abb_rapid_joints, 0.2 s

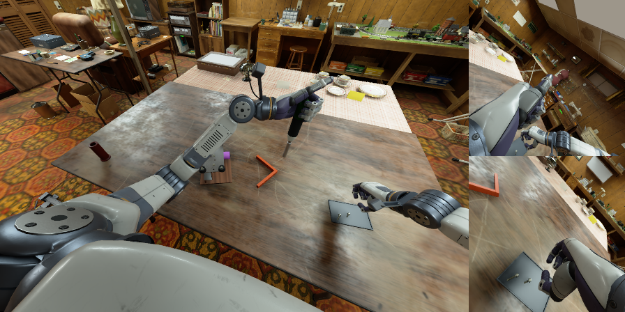R joints 68 67 -93 106 53 -37 35, 537 -290 84, 0 -1 -100, 94 35 0, 7, tips 17 32 106, 18 63 107, 6 44 74, -10 40 66, -21 40 59. L joints 40 18 -29 108 77 -46 62, 533 -55 416, -26 -97 -4, -96 26 -5, 0, tips 65 -95 80, 23 -36 61, 5 -31 62, -11 -29 60, -28 -41 72. Torso joints 705. Base. Head 22 49. Camera 122 37 653, 60 24 -76, 38 -93 1
T_ROB_R: MoveAbsJ [68.3,67.5,-93.2,106.4,53.4,-37.1,34.7], vmax, fine, tool0;
T_ROB_R: g_MoveTo 6.7;
T_ROB_R: Set_thumb [17.4,31.6,106.5];
T_ROB_R: Set_index [18.1,62.9,107.4];
T_ROB_R: Set_middle [6.1,43.5,74.1];
T_ROB_R: Set_ring [-9.6,40.3,65.7];
T_ROB_R: Set_little [-21.0,39.5,59.1];
T_ROB_L: MoveAbsJ [40.2,18.1,-28.8,107.8,76.8,-46.5,61.6], vmax, fine, tool0;
T_ROB_L: g_MoveTo 0.0;
T_ROB_L: Set_thumb [64.9,-95.3,80.0];
T_ROB_L: Set_index [22.7,-36.0,61.5];
T_ROB_L: Set_middle [5.3,-30.7,62.2];
T_ROB_L: Set_ring [-11.1,-28.5,59.5];
T_ROB_L: Set_little [-28.1,-40.5,72.5];
Set_torso [705.2];
Set_base [0.0,0.0,0.0];
Set_head [22.0,49.4];

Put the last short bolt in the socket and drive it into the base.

T_ROB_R: MoveAbsJ [68.4,67.2,-93.1,106.9,52.7,-37.9,35.5], vmax, fine, tool0;
T_ROB_R: g_MoveTo 6.9;
T_ROB_R: Set_thumb [17.4,31.6,106.4];
T_ROB_R: Set_index [17.8,63.1,107.3];
T_ROB_R: Set_middle [6.1,43.6,74.3];
T_ROB_R: Set_little [-21.7,39.3,58.7];
T_ROB_L: MoveAbsJ [40.1,18.6,-28.4,108.1,77.5,-46.7,61.3], vmax, fine, tool0;
T_ROB_L: Set_thumb [64.7,-95.4,80.0];
T_ROB_L: Set_index [22.0,-38.7,59.1];
T_ROB_L: Set_middle [5.4,-35.9,56.1];
T_ROB_L: Set_ring [-11.2,-32.9,54.7];
T_ROB_L: Set_little [-28.2,-40.5,70.9];
Set_base [0.0,-45.0,-0.1];
Set_head [21.9,49.4];
